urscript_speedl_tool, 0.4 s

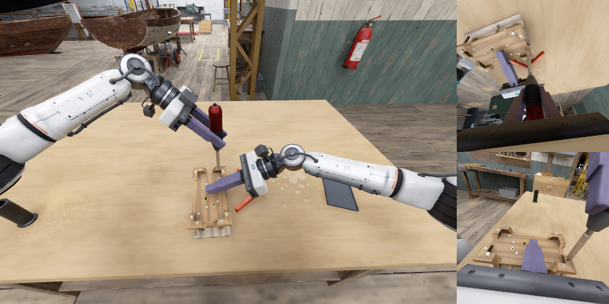R -55 430 292, -89 46 -7, -9 0 100, 0. L -21 297 375, 72 69 -5, 7 0 100, 36. Base. Camera 1276, 0 68 73, 100 0 0

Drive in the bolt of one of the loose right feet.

speedl(in_tool([0.000, 0.000, 0.000, 0.00, 0.00, 0.00]), a=5) # right
rq_move(255) # right
speedl(in_tool([0.001, -0.005, -0.001, 0.41, 0.00, 0.40]), a=5) # left
rq_move(255) # left
set_base([0.000, 0.000, 0.000])
